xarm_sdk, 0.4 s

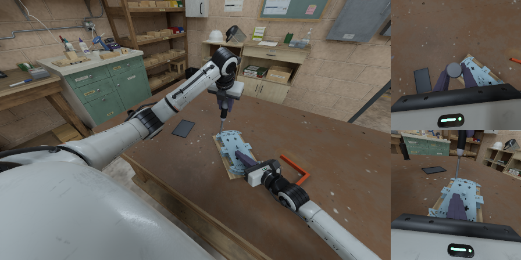R 565 79 54, 54 77 -34, 82 -57 0, 0. L 659 211 215, 46 3 -89, 7 -100 0, 34. Base. Head 33 43. Camera 139 45 559, 61 40 -68, 54 -84 0
right.set_servo_cartesian([564.6, 78.9, 54.0, 179.6, -69.9, 55.6])
right.set_gripper_position(0)
left.set_servo_cartesian([659.1, 211.3, 214.7, -179.9, -27.7, 3.8])
left.set_gripper_position(226)
base.move(0.0, 0.0, 0.0)
head.move(33.0, 43.0)

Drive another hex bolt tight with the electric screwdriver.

right.set_servo_cartesian([563.9, 77.6, 48.2, 179.7, -68.9, 55.4])
right.set_gripper_position(5)
left.set_servo_cartesian([654.5, 210.4, 214.4, -179.9, -27.6, 3.7])
left.set_gripper_position(161)
base.move(0.0, -0.1, 0.0)
